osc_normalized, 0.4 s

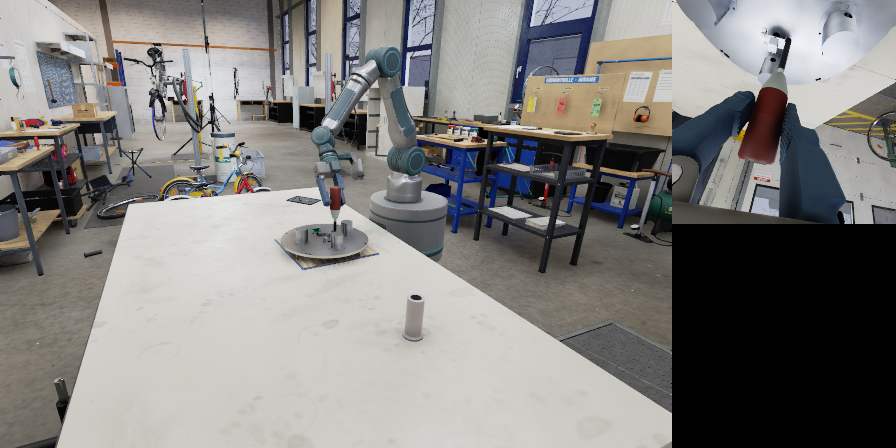R 441 245 173, 0 64 -77, -100 0 0, 37. Base. Camera 941 1381 530, -37 -87 -33, -92 39 1

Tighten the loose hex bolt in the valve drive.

[-0.004, -0.002, 0.122, 0.000, 0.000, 0.000, 0.39, 0.000, 0.000, 0.000]
